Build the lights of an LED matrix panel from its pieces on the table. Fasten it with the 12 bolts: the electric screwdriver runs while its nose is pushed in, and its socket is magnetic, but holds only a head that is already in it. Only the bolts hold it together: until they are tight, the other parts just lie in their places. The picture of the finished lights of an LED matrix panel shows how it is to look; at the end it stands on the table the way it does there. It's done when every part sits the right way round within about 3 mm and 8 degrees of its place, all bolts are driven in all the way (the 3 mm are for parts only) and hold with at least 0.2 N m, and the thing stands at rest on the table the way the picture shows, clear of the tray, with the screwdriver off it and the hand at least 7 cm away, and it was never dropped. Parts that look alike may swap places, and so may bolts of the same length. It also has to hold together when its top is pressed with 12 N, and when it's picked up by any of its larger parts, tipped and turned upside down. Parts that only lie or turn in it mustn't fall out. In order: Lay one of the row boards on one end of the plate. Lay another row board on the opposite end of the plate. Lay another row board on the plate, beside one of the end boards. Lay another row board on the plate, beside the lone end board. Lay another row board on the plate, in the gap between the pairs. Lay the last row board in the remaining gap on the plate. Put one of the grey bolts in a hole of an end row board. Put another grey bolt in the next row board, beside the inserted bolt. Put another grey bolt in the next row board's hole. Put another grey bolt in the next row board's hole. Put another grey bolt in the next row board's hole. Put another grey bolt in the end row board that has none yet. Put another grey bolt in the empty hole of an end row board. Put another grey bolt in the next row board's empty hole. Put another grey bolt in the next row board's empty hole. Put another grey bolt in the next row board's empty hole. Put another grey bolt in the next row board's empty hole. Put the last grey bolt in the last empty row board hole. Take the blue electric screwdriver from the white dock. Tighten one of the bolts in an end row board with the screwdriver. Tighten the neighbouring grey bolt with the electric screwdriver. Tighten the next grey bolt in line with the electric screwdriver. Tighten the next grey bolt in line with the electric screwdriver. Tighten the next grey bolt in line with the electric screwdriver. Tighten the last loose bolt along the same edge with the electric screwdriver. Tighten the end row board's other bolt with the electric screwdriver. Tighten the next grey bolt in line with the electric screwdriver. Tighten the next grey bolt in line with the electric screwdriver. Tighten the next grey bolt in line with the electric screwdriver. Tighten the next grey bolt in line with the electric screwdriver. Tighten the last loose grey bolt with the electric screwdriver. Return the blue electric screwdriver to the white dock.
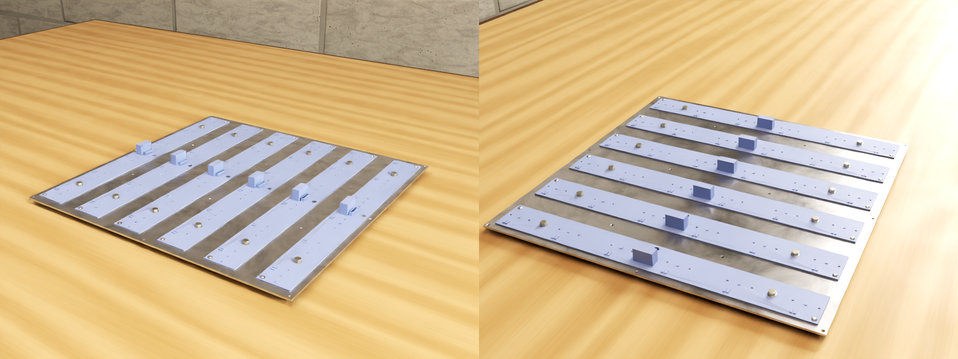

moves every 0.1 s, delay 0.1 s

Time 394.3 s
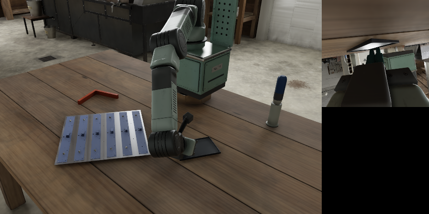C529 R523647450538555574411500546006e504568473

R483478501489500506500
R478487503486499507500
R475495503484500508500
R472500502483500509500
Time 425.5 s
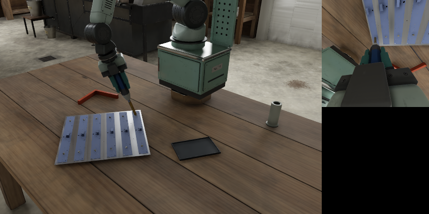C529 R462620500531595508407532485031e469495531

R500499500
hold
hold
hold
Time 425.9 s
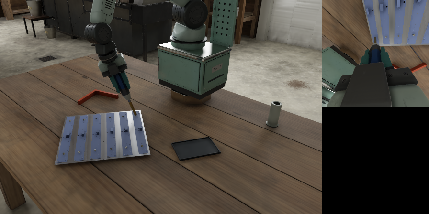C529 R462620500531595508407532485031e469495531

hold
R500500500
hold
hold
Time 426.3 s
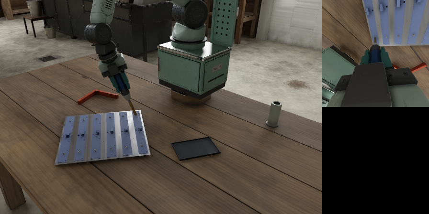C529 R462620500531595508407532485031e469495531

hold
hold
hold
hold
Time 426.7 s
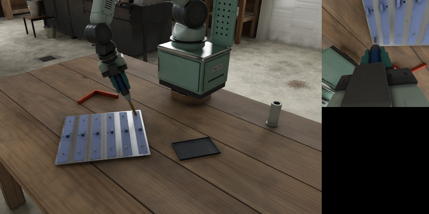C529 R462620500531595508407532485031e469495531

R500500500
hold
hold
hold
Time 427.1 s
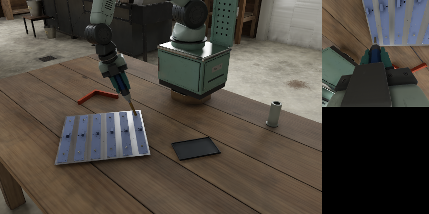C529 R462620500531595508407532485031e469495531

hold
hold
hold
hold
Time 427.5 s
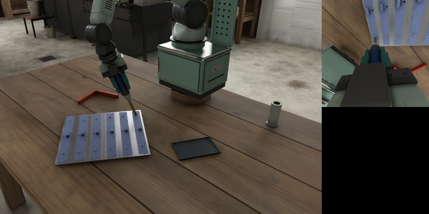C529 R462620500531595508407532485031e469495531

R500500500
hold
R501501500
hold
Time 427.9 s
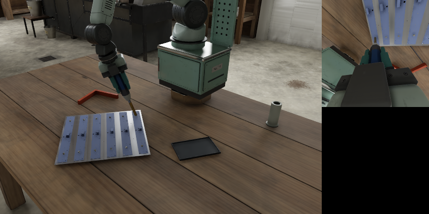C529 R462620500531595508407532485031e469495531

hold
hold
hold
hold
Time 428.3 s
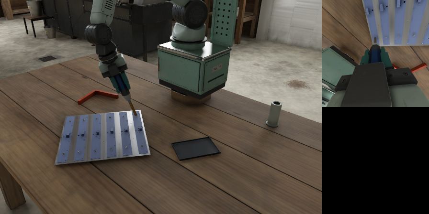C529 R462620500531595509407532485031e469495531

hold
R500500500
R500499500
R500498499
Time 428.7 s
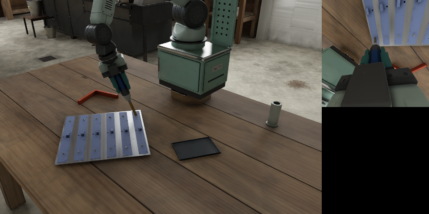C529 R462620500531595508407532485031e469495531

R499498499
hold
R499500500
R499500499
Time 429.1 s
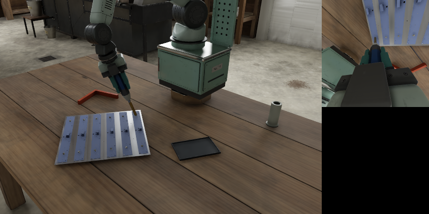C529 R462620500531595509407532485031e469495531

hold
R500499500499500501500
R502498501498500503500
R504497501498500505500
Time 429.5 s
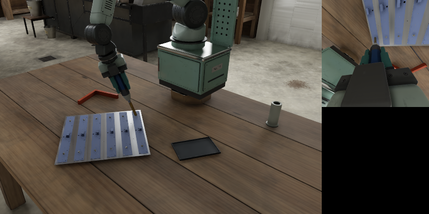C529 R463620500530595508406531484031e469495531

R505497501498500505500
R505498501498500505500
R505498501498500505500
R505498501499500505500
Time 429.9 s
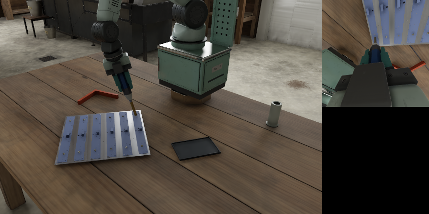C529 R465620501524597506404524484031e472492531

R504498501498501504500
R504498501498501504500
R505498501498500505500
R506498501498500505500
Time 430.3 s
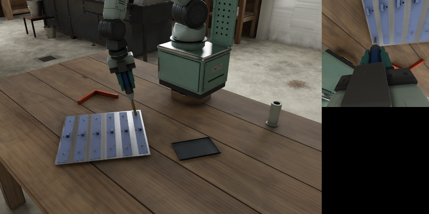C529 R467619502516599504403517484031e478488530

R506498501498500505500
R506498501499500504500
R505498501499500504500
R504498501498500503500
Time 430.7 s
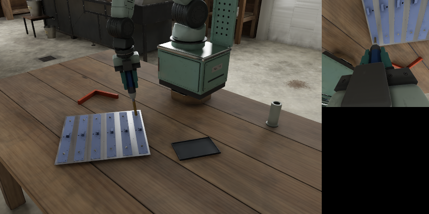C529 R470619502509600502402509483031e482486529

R503499501499500502500
R502499500499500502500
hold
hold
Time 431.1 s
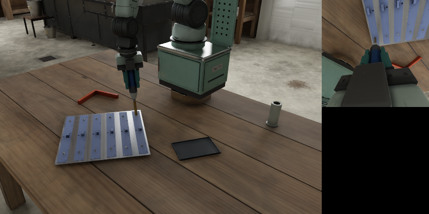C529 R471618503506600501402506483031e484485528

hold
hold
hold
hold
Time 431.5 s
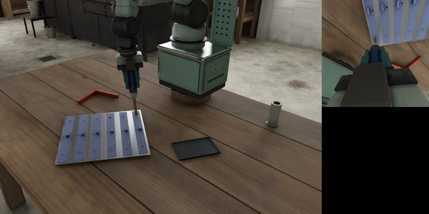C529 R471618503506600501402507483031e484485528

hold
hold
hold
hold
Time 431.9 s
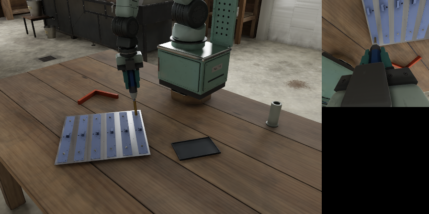C529 R471618503506600501402507483031e484485528

hold
R500499500
R501500501
R502501501499500501500
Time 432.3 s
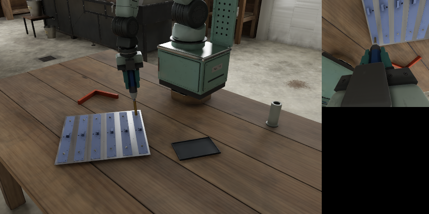C529 R471619503506600501402506483031e484485529

R502501500499500502500
R502502500
R502503500499500501500
R502504500499500502500
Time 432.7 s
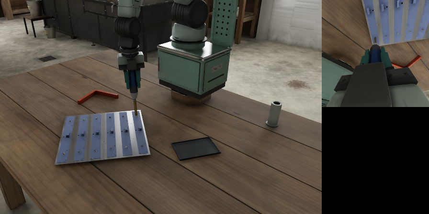C529 R471619503504600501401504484031e486484527

R502503500499500502500
R502503500
R502503500499500501500
R502503500499499502500
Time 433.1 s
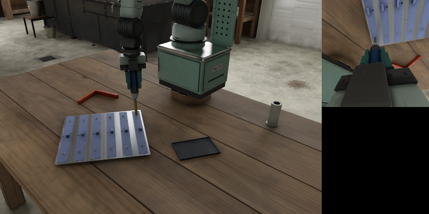C529 R472619503502600500401502484031e487484526

R502503500
hold
R501503500
hold
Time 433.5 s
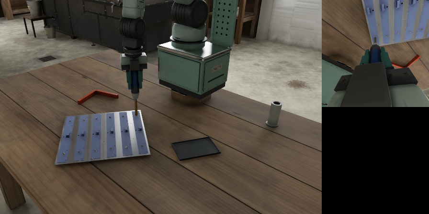C529 R473619503500600500401500483031e489484525

R501504500
hold
R500503500
R500503500
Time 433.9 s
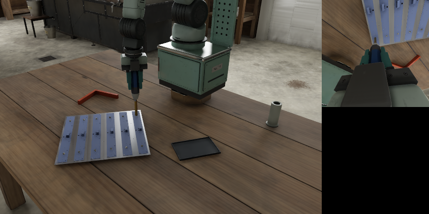C529 R473620503500600500401500483031e489484525

hold
hold
R500504500
hold
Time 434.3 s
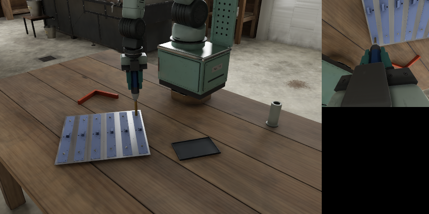C529 R473620503500600500401500483031e488484525

hold
hold
R501503500
hold
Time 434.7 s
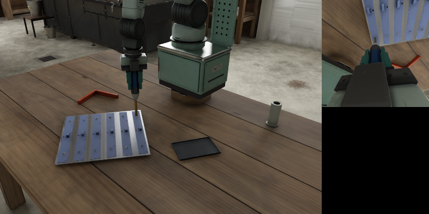C529 R473620503500600500401500483031e488484525

R501504499
hold
R500503500
hold
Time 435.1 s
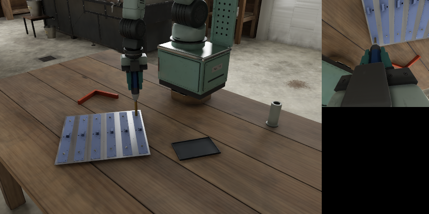C529 R473620503500600500401500483031e488484524

hold
hold
hold
hold
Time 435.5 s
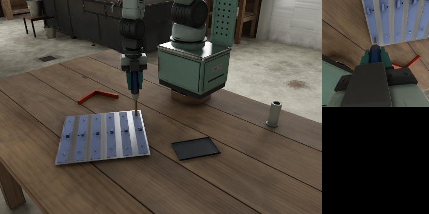C529 R473620503500600500401500483031e488484525

hold
hold
hold
hold
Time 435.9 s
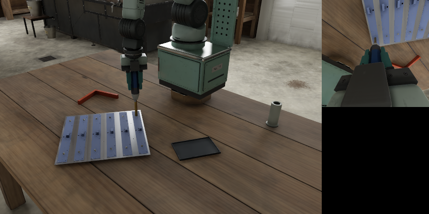C529 R473620503500600500402500482031e488484525

hold
hold
hold
hold
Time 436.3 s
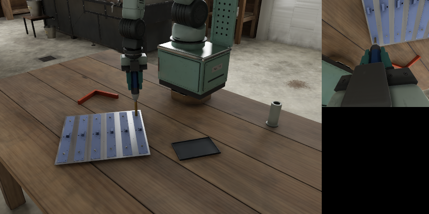C529 R473620503500600500402500483031e488484525

hold
hold
hold
hold
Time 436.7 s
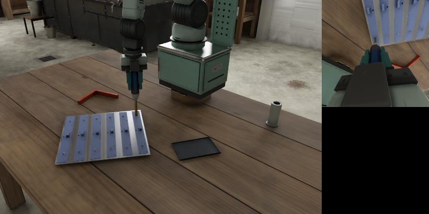C529 R473620503500600500401500483031e488484525

hold
hold
hold
hold
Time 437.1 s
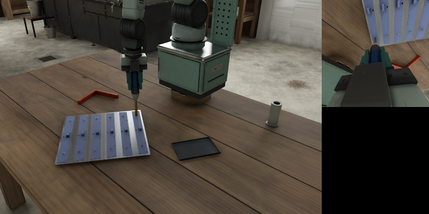C529 R473620503500600500401500483031e488484525

hold
hold
hold
hold
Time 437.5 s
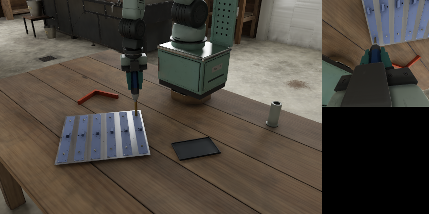C529 R473620503500600500401500483031e488484525

hold
hold
hold
hold
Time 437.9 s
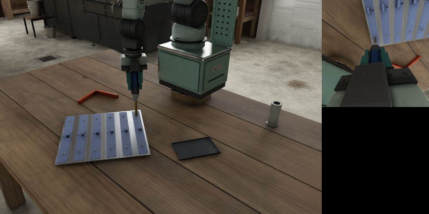C529 R473620503500600500401500483031e488484525

hold
hold
hold
hold
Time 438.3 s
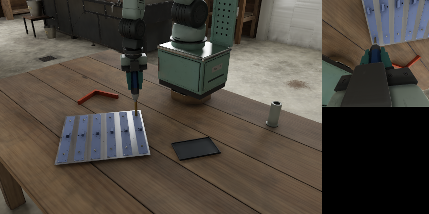C529 R473620503500600500401500483031e488484525

hold
hold
hold
hold
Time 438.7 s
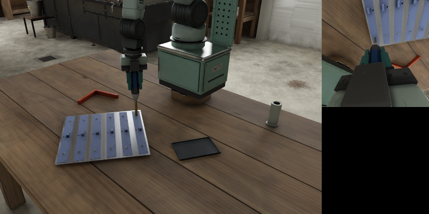C529 R473620503500600500401500483031e488484525

hold
hold
hold
hold
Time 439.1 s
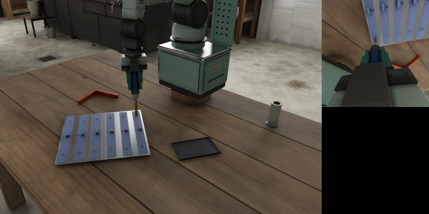C529 R473620503500600500401500483031e488484525

hold
hold
hold
hold
